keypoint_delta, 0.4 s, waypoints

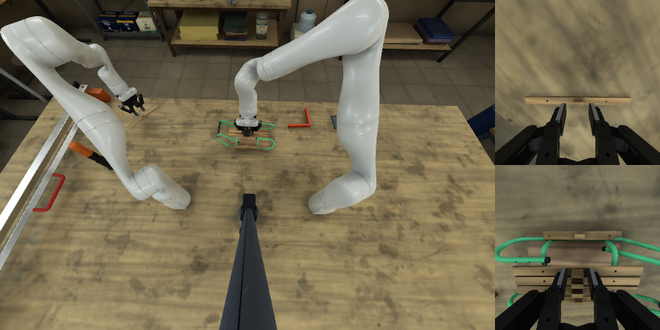R 2 699 496, 0 100 0, -100 0 6, 31. L -627 741 673, 0 100 0, -60 0 -80, 34. Camera 803, 0 91 41, 100 0 0

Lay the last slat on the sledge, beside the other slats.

R500500500504500499496500501 L494530503501499501501499501
